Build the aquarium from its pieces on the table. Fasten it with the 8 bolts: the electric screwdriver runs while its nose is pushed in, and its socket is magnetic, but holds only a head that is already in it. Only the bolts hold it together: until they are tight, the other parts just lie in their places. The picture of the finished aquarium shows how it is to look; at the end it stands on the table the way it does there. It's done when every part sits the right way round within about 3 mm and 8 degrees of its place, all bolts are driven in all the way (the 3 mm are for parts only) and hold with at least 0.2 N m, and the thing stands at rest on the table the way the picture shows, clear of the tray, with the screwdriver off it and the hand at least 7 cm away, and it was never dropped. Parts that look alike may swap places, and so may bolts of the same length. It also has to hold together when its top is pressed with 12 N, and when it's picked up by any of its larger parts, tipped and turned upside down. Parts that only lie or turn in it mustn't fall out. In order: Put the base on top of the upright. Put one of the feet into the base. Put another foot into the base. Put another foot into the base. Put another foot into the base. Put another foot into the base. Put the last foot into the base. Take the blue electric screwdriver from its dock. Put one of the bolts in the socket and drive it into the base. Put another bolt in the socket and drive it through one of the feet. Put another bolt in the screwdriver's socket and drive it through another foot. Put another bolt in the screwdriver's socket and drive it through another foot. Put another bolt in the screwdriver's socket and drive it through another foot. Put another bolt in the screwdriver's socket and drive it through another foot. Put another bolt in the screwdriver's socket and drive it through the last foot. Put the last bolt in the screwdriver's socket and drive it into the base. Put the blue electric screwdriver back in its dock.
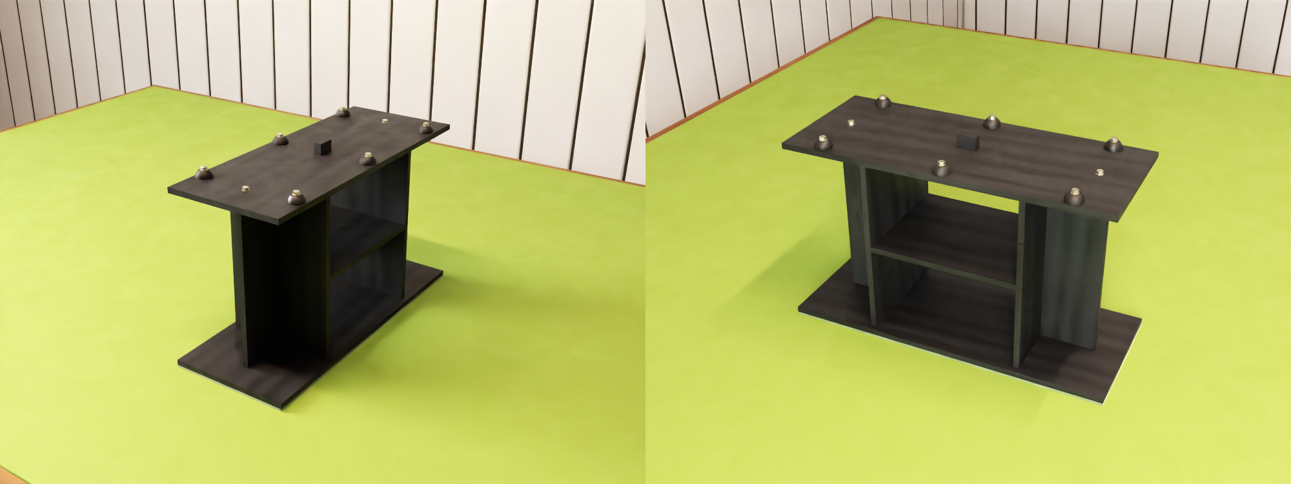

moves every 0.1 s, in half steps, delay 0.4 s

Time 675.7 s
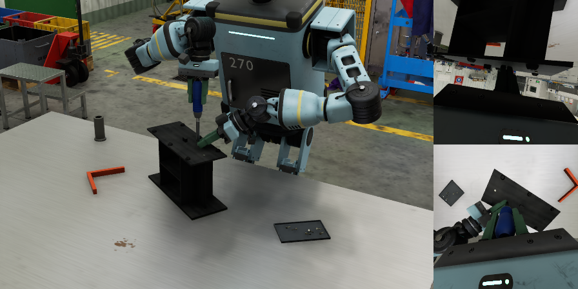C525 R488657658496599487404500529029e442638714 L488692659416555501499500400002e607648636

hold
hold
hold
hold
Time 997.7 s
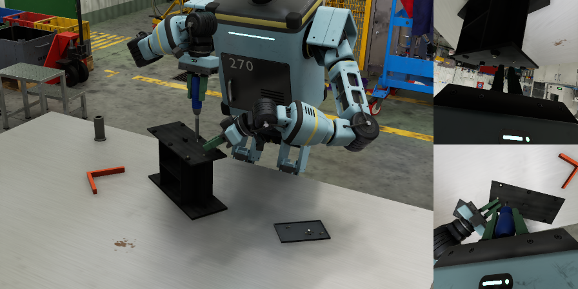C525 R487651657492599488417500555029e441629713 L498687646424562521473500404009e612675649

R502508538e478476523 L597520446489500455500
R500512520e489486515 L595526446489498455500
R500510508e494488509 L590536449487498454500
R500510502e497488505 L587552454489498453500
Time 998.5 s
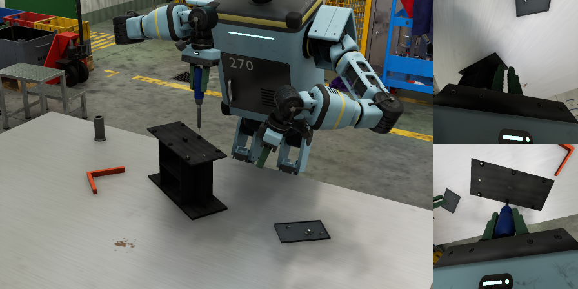C525 R488654676493599489417500555029e429617724 L538697625476597506476500403009e624658643

L572566461489498457500
L572568461489498455500
L568570462490500459500
L559572468491500465500
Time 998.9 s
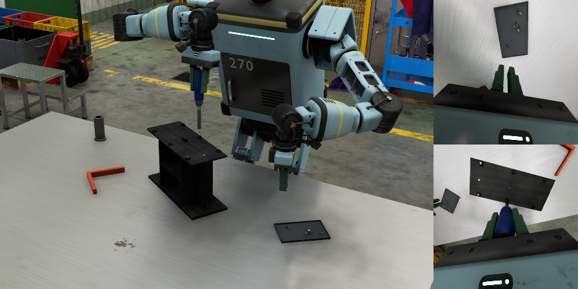C525 R488654676492599489417500555029e429616724 L553710617505600499477501403009e623658643

L541568480493500475500
L518556490498500488500e482516502
L504540497
L500528500
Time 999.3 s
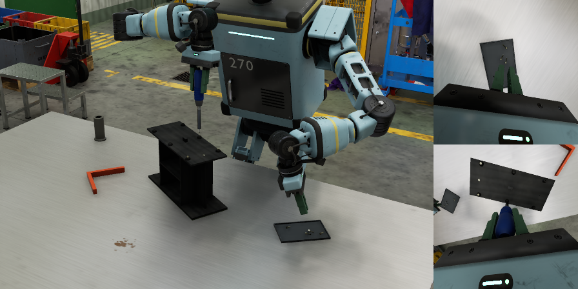C525 R488654676493599489417500555029e429615725 L569726608538592492479501402009e618662643

L498518502498500500500
L500512502
L500508502
L500504500
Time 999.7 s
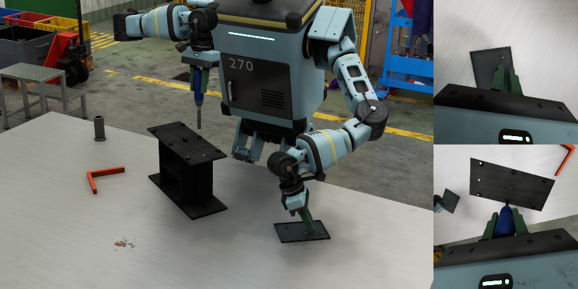C525 R488654676493599489417500555029e429615724 L572736607543590491479501402009e615665644

hold
hold
hold
hold
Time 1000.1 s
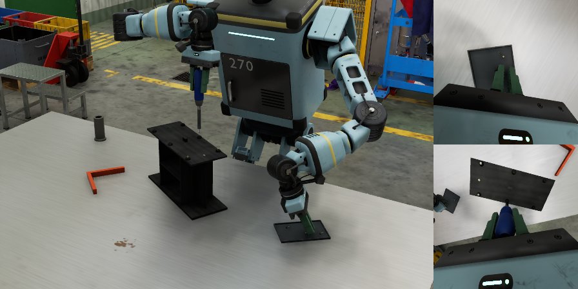C525 R488654676493599489417500555029e429615724 L572737607543590491479500402009e615666644

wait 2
Re502512498
Re504534491
Re507550486
Re511558484
Re515556485
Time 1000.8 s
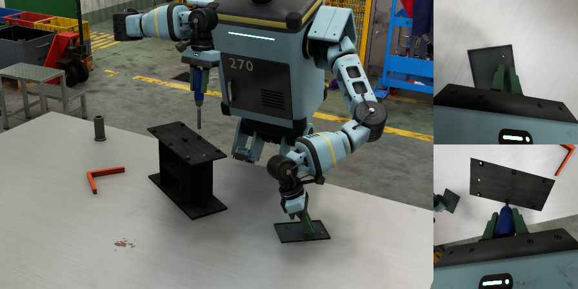C525 R488654676493599489417500555029e429616724 L572738607543590491479500402009e614666644

Re516550487
hold
hold
hold
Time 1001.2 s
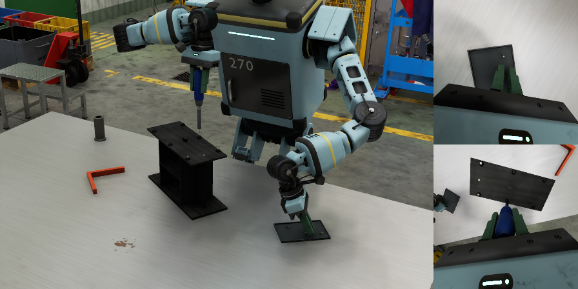C525 R488654676493599489417500555029e431625722 L572738607543590491479500402009e614666644

hold
hold
hold
hold
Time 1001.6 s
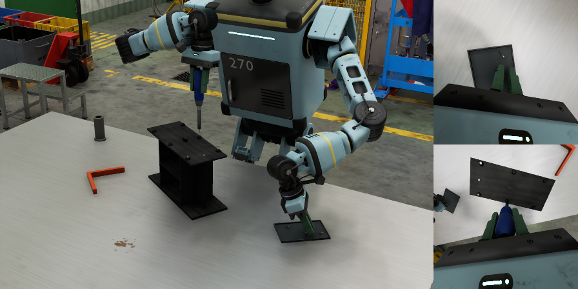C525 R488654676493599489417500555029e433631720 L572738607543590491479500402009e614666644

hold
hold
hold
hold
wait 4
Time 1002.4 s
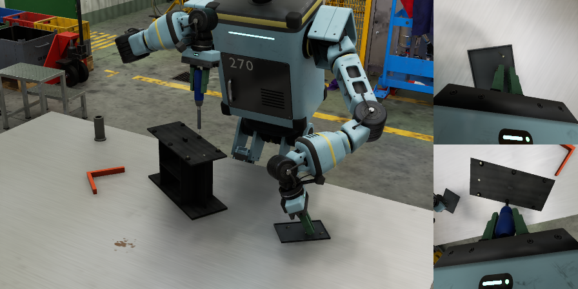C525 R488654676493599489417500555029e433631720 L572738607543590491479500402009e614666644

hold
hold
hold
hold
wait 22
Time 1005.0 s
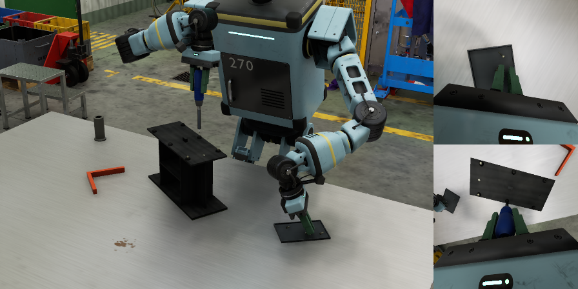C525 R488654676493599489417500555029e433631720 L572738607543590491479500402009e614666644

hold
hold
hold
hold
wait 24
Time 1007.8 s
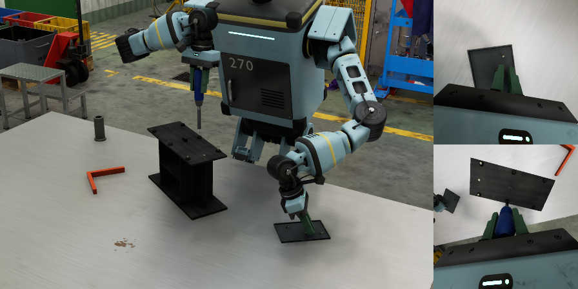C525 R488654676493599489417500555029e432631720 L572738607543590491479500402009e614666644

hold
hold
hold
hold
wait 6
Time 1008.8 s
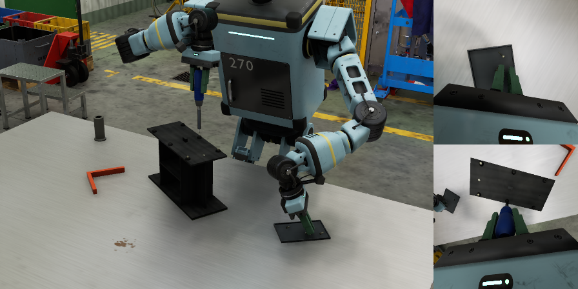C525 R488654676493599489417500555029e432631720 L572738607543590491479500402009e614666644

hold
hold
hold
hold
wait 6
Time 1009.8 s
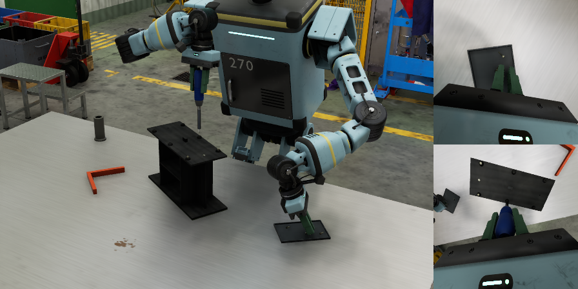C525 R488654676493599489417500555029e432631720 L572738607543590491479500402009e614666644

hold
hold
hold
hold
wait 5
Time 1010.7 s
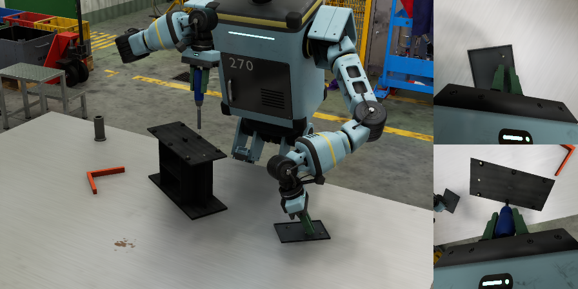C525 R488654676493599489417500555029e432631720 L572738607543590491479500402009e614666644

hold
hold
hold
hold
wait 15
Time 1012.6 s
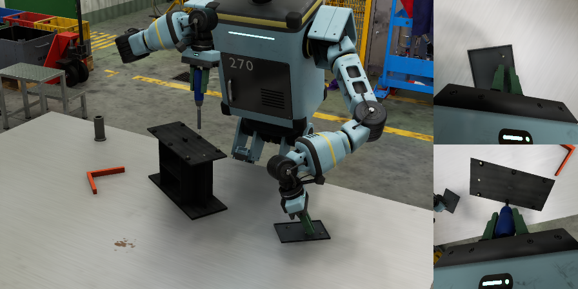C525 R488654676493599489417500555029e432631720 L572738607543590491479500402009e614666644

hold
hold
hold
hold
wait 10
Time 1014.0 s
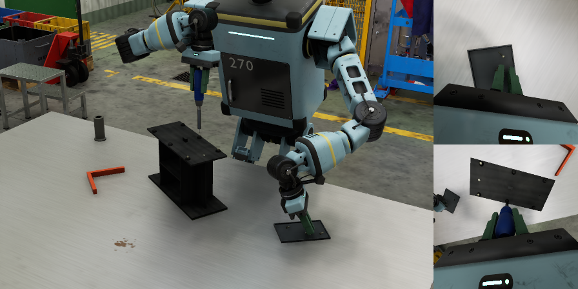C525 R488654676493599489417500555029e432631720 L572738607543590491479500402009e614666644

hold
hold
hold
hold
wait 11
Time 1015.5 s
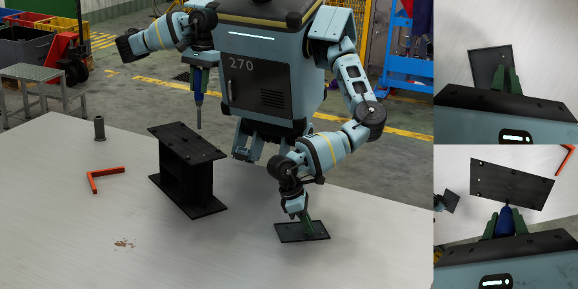C525 R488654676493599489417500555029e432631720 L572738607543590491479500402009e614666644

hold
hold
hold
hold
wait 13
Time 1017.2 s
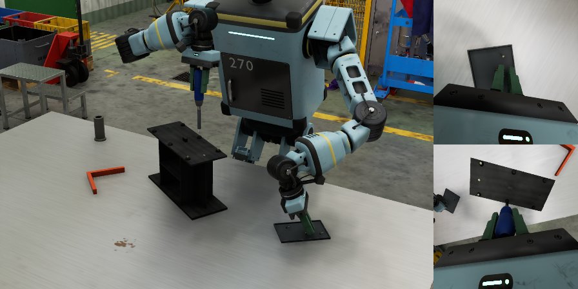C525 R488654676493599489417500555029e432631720 L572738607543590491479500402009e614666644

hold
hold
hold
hold
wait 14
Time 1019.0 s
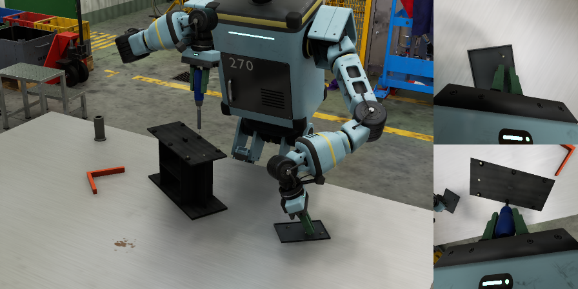C525 R488654676493599489417500555029e432631720 L572738607543590491479500402009e614666644

hold
hold
hold
hold
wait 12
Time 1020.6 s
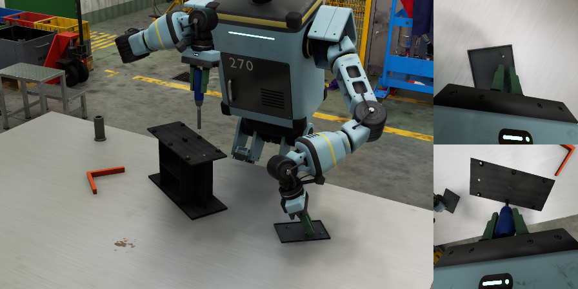C525 R488654676493599489417500555029e432631720 L572738607543590491479500402009e614666644

hold
hold
hold
hold
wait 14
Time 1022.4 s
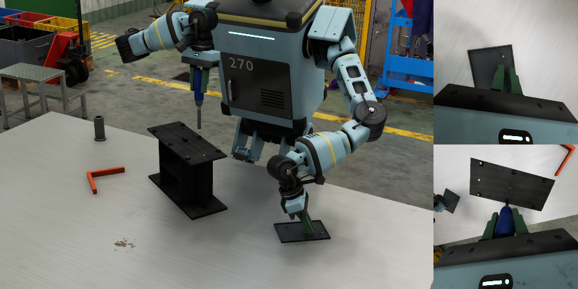C525 R488654676493599489417500555029e432631720 L572738607543590491479500402009e614666644

hold
hold
hold
hold
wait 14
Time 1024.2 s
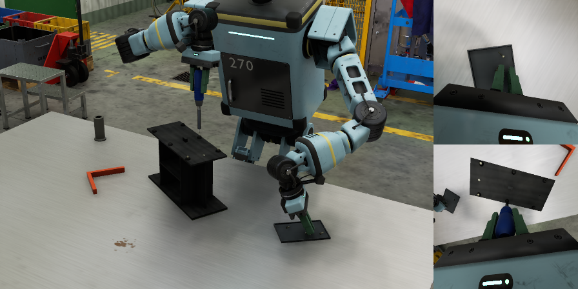C525 R488654676493599489417500555029e432631720 L572738607543590491479500402009e614666644

hold
hold
hold
hold
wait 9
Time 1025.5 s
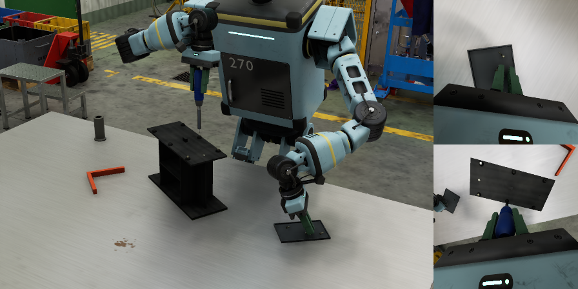C525 R488654676493599489417500555029e432631720 L572738607543590491479500402009e614666644

hold
hold
hold
hold
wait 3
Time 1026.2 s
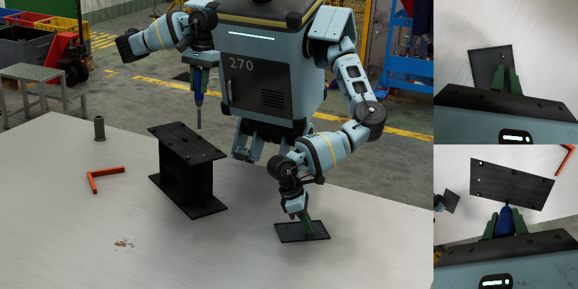C525 R488654676493599489417500555029e432631720 L572738607543590491479500402009e614666644

hold
hold
hold
hold
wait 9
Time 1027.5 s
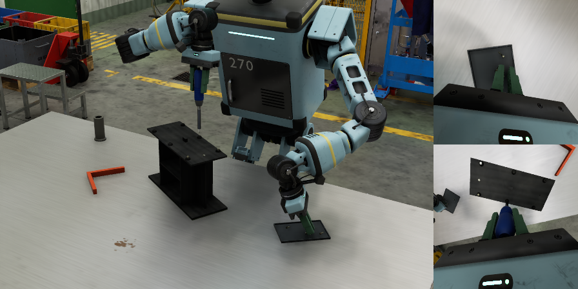C525 R488654676493599489417500555029e432631720 L572738607543590491479500402009e614666644

hold
hold
hold
hold
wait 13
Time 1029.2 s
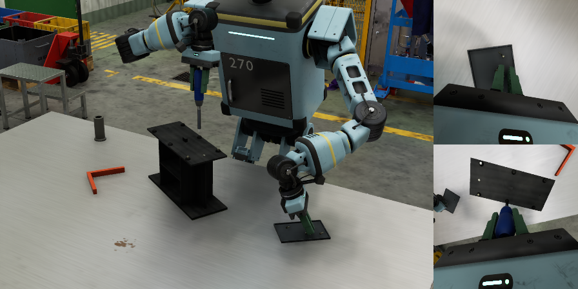C525 R488654676493599489417500555029e432631720 L572738607543590491479500402009e614666644

hold
hold
hold
hold
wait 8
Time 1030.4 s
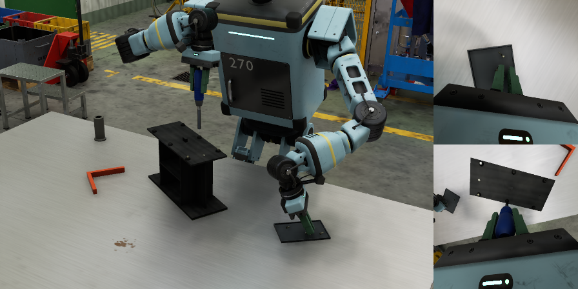C525 R488654676493599489417500555029e432631720 L572738607543590491479500402009e614666644

hold
hold
hold
hold
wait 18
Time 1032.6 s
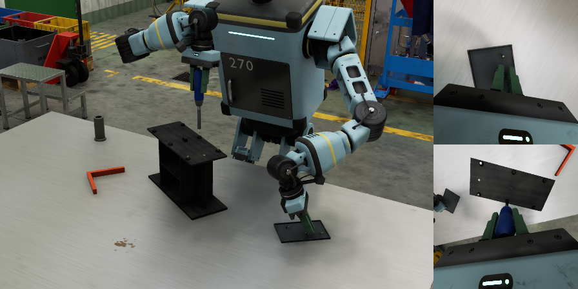C525 R488654676493599489417500555029e432631720 L572738607543590491479500402009e614666644

hold
hold
hold
hold
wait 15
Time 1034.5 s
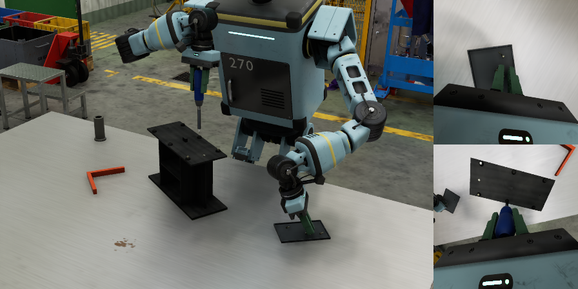C525 R488654676493599489417500555029e432631720 L572738607543590491479500402009e614666644

hold
hold
hold
hold
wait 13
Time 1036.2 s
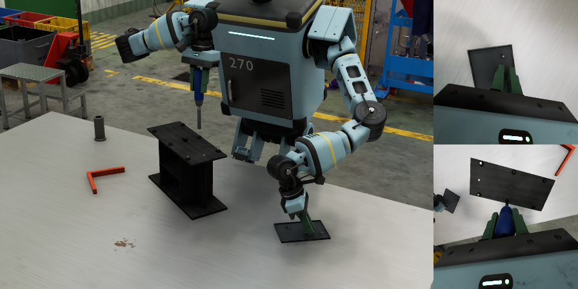C525 R488654676493599489417500555029e432631720 L572738607543590491479500402009e614666644

hold
hold
hold
hold
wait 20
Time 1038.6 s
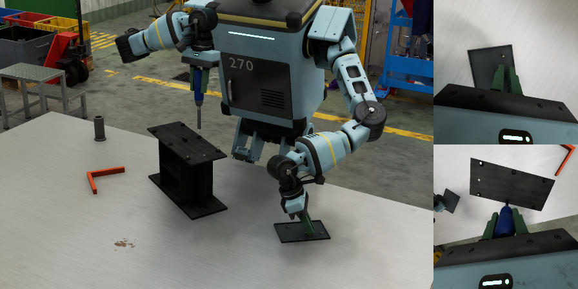C525 R488654676493599489417500555029e432631720 L572738607543590491479500402009e614666644

hold
hold
hold
hold
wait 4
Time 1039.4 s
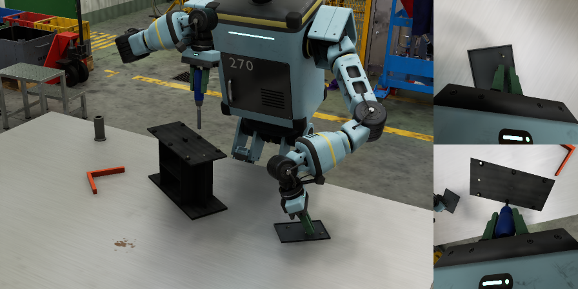C525 R488654676493599489417500555029e432631720 L572738607543590491479500402009e614666644

hold
hold
hold
hold
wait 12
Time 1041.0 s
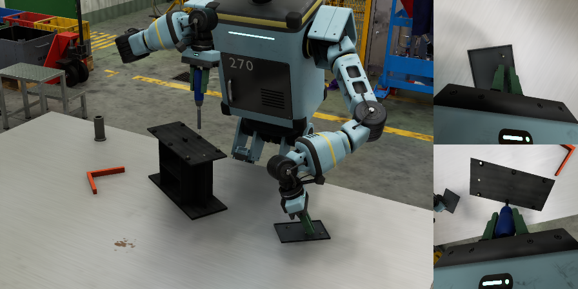C525 R488654676493599489417500555029e432631720 L572738607543590491479500402009e614666644

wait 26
R500500500
R500502500
R500502500
R500502500
R500502500
R500504500
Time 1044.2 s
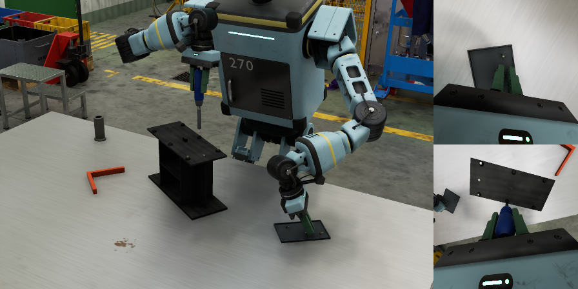C525 R488655676493599489417500555029e432632720 L572738607543590491479500402009e614666644

hold
R500502500
R500502500
R500504500
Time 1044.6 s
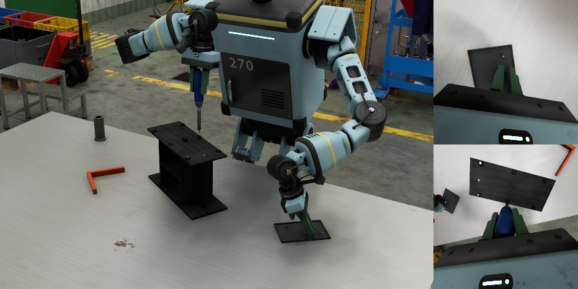C525 R488655676493599489417500555029e432632720 L572738607543590491479500402009e614666644

hold
R500502500
R500502500
R500502500
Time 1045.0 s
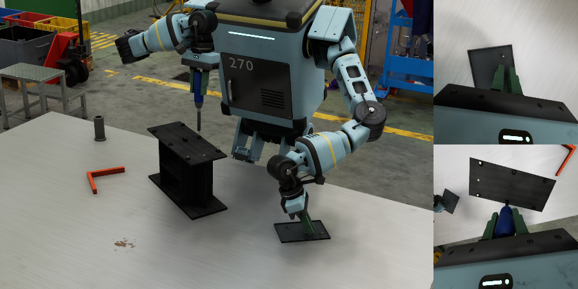C525 R488656676493599489417500555029e432633721 L572738607543590491479500402009e614666644

R502502500
R502502500
R500504500
hold
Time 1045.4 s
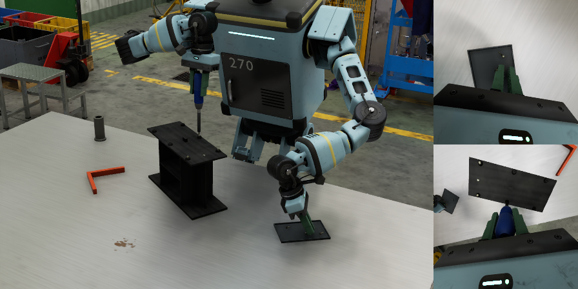C525 R488657676493599489417500555029e432633721 L572738607543590491479500402009e614666644

R500502500
hold
hold
hold
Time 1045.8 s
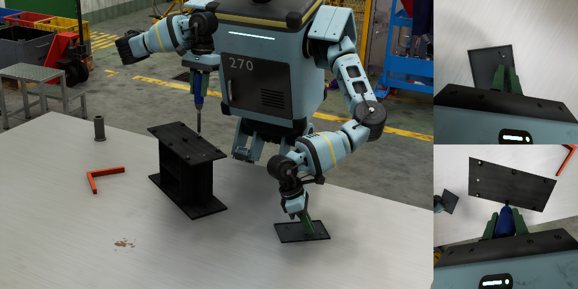C525 R488657676492599489417500555029e432633721 L572738607543590491479500402009e614666644

hold
R500500500
hold
hold
R500502500
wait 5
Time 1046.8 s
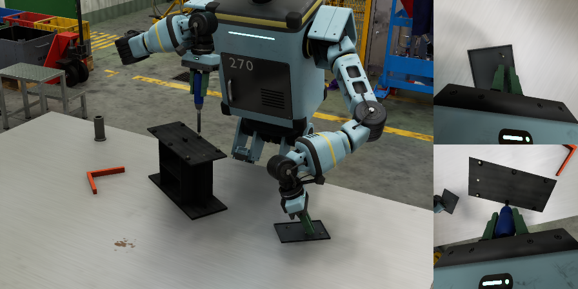C525 R488657676492599489417500555029e432633721 L572738607543590491479500402009e614666644

R500500500
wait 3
Re505516497
hold
R502500502
R504500501
R504500501
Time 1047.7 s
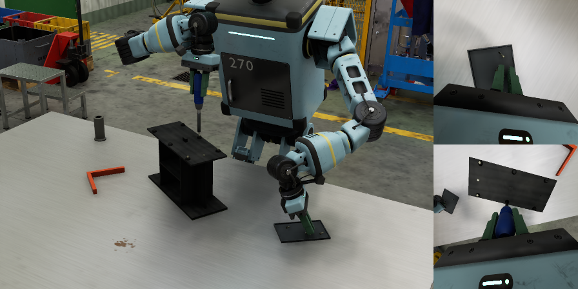C525 R488657676492599489417500555029e432633721 L572738607543590491479500402009e614666644

R502500502
R502500502
hold
R498500498
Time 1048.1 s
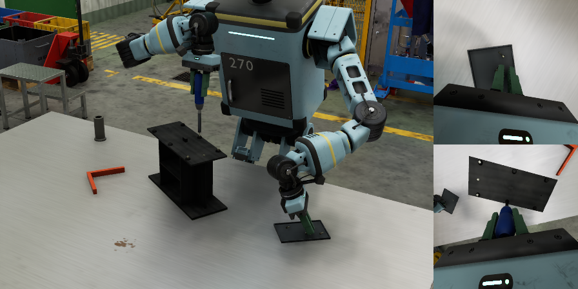C525 R488657676492599489417500555029e433635720 L572738607543590491479500402009e614666644

hold
hold
R498500500
hold
R500500500
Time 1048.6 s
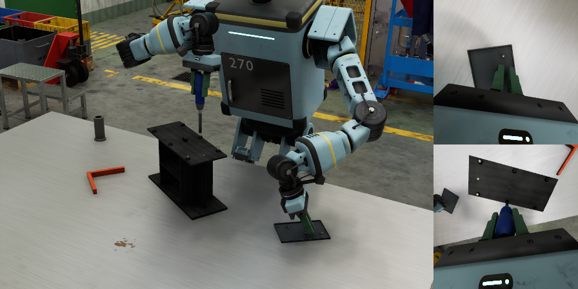C525 R488658676493599489417500555029e433635720 L572738607543590491479500402009e614666644

hold
hold
hold
hold
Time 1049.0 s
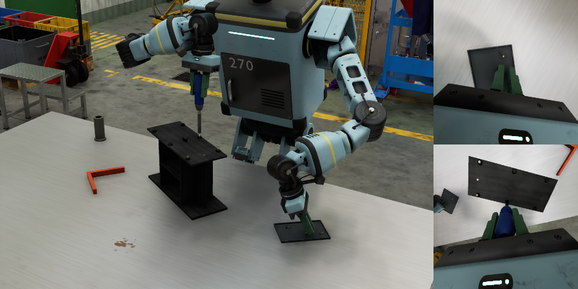C525 R488658676493599489417500555029e433636720 L572738607543590491479500402009e614666644

R500500500
R500502500
R500502500
R500502500
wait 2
R502500500
R502502500
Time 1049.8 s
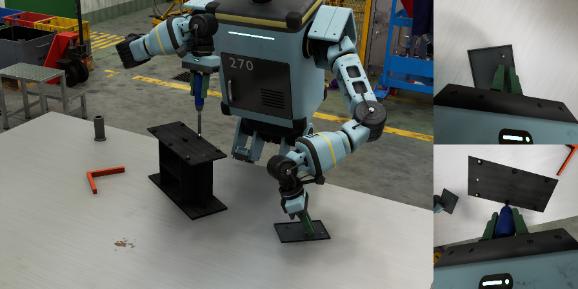C525 R488659676493599489417500555029e433636720 L572738607543590491479500402009e614666644

hold
R500502500
hold
hold
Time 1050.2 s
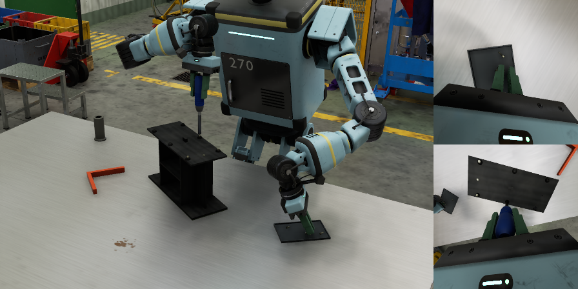C525 R488659676493599489417500555029e433636720 L572738607543590491479500402009e614666644

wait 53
R498502500
R496502501
R495500503
hold
hold
R500500500
R502500500
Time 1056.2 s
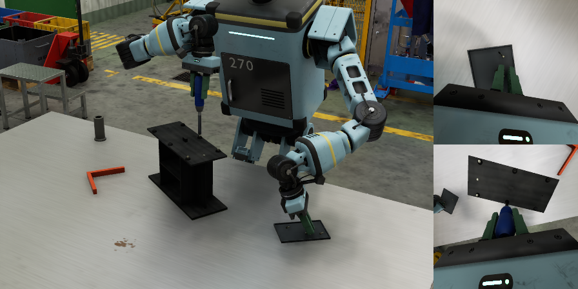C525 R488659676493599489417500555029e433636721 L572738607543590491479500402009e614666644

R502500498
R502500498
hold
R500500500
